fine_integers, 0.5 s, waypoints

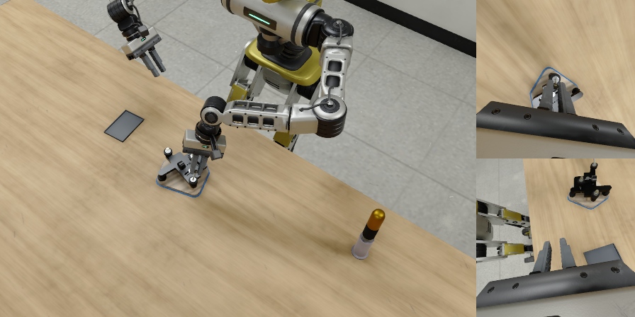R 350 -204 175, 1 62 -78, 100 -1 1, 18. L 530 96 104, 33 -7 -94, 60 -75 26, 11. Base. Camera 1108 647 1228, -49 -34 -80, -60 80 2
35018,-20422,17490,-18389,-18318,-6482,1784,53027,9567,10396,27535,10117,4292,1076,0,0,0

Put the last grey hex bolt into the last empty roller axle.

35013,-20423,17491,-18365,-18302,-6545,1784,53374,9491,10192,28409,10400,2846,0,-4,-8,-5
